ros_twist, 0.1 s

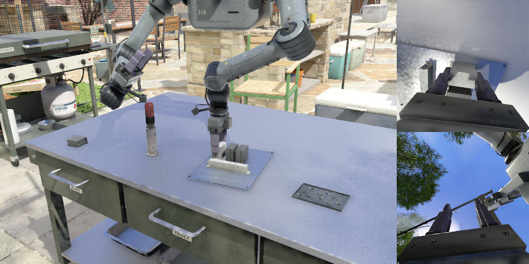R 456 -97 408, -13 65 75, -99 -15 -4, 54. L 297 93 52, 0 -1 -100, -100 -4 0, 58. Base. Camera 1455 645 601, -82 -45 -36, -47 88 -3

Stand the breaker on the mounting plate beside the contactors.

right_twist: {linear: {x: 0.000, y: 0.000, z: 0.000}, angular: {x: 0.00, y: 0.00, z: 0.00}}
right_gripper: {position: 0.054}
left_twist: {linear: {x: 0.000, y: 0.000, z: 0.000}, angular: {x: 0.00, y: 0.00, z: 0.00}}
left_gripper: {position: 0.069}
cmd_vel: {linear: {x: 0.000, y: 0.000}, angular: {z: 0.00}}
